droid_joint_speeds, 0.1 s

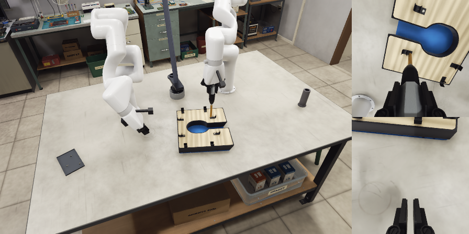R joints -20 -20 12 161 44 47 -121, 364 -295 104, 8 44 -90, 98 -19 0, 8. L joints 15 -21 23 135 10 66 32, 339 88 235, -2 -1 -100, 0 -100 1, 29. Camera 1276 -384 923, -74 21 -64, 32 95 -6

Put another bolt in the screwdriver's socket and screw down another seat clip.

[0.00, 0.00, 0.00, 0.00, 0.00, 0.00, 0.00, 0.90, 0.00, 0.00, 0.00, 0.00, 0.00, 0.00, 0.00, 0.99]
